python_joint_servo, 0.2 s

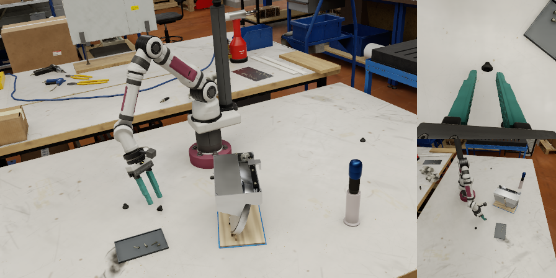R joints 67 39 114 28 42 39, 223 -289 45, 32 19 -93, 50 -87 0, 32. Camera 1382 -471 818, -85 29 -45, 37 92 -10
arm.servo_j([1.163, 0.673, 1.992, 0.485, 0.738, 0.686])
arm.gripper.move(0.032)

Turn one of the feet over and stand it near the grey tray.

arm.servo_j([1.157, 0.680, 1.997, 0.504, 0.723, 0.687])
